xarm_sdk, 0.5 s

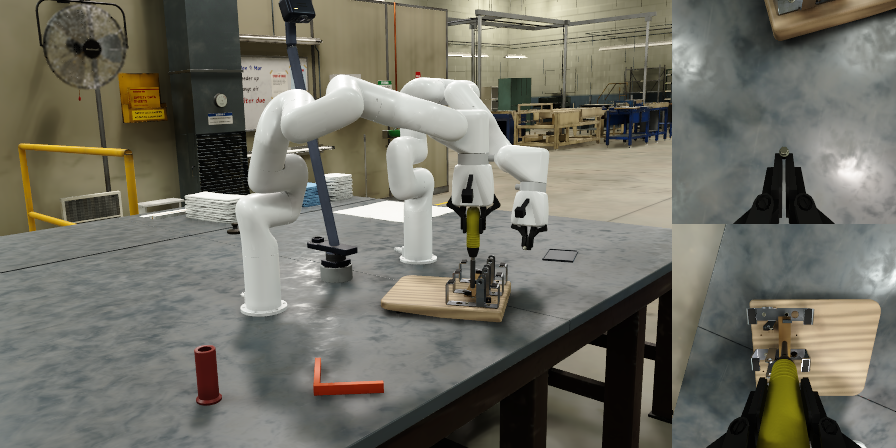R 484 24 226, 1 -1 -100, -90 -43 0, 33. L 437 383 106, 5 -24 -97, -98 -18 0, 3. Camera 1361 -1286 538, -71 68 -19, 69 72 -4
right.set_servo_cartesian([484.3, 24.1, 226.3, -179.8, -1.0, -64.5])
right.set_gripper_position(313)
left.set_servo_cartesian([436.6, 383.0, 105.7, -179.9, -14.1, -79.4])
left.set_gripper_position(27)

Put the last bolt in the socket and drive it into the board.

right.set_servo_cartesian([483.9, 23.5, 219.8, -179.4, -1.0, -64.6])
right.set_gripper_position(0)
left.set_servo_cartesian([455.3, 298.7, 117.6, -180.1, -22.1, -79.8])
left.set_gripper_position(0)
